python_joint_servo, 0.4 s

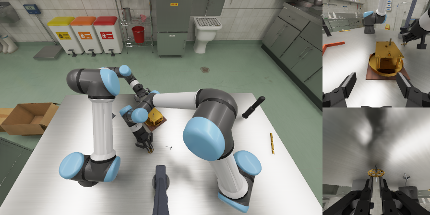R joints 55 35 89 81 81 10, 197 73 52, -51 -45 -73, 66 -75 -1, 14. L joints 4 46 76 58 50 17, 557 101 83, -73 -60 -34, -63 77 0, 85. Camera -86 -1 856, 60 -1 -80, -2 -100 0
right.servo_j([0.955, 0.606, 1.554, 1.422, 1.408, 0.167])
right.gripper.move(0.014)
left.servo_j([0.063, 0.796, 1.326, 1.010, 0.880, 0.305])
left.gripper.move(0.085)

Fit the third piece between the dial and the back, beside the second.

right.servo_j([0.958, 0.599, 1.596, 1.461, 1.407, 0.170])
